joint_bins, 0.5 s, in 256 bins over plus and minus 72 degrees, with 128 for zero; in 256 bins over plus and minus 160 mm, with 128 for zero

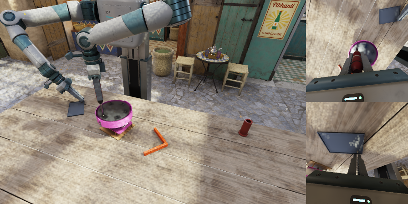R joints 87 46 -133 114 -72 32 106, 403 -171 35, -26 47 -84, -88 -48 0, 5. L joints 105 30 -113 105 -80 72 16, 584 130 250, -1 -1 -100, -82 -58 1, 30. Torso joints 762. Base. Camera 1125 578 698, -76 -26 -59, -33 94 2

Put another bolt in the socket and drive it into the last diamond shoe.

128 128 128 128 128 128 128 15 128 128 128 128 128 128 128 39 128 128 128 128
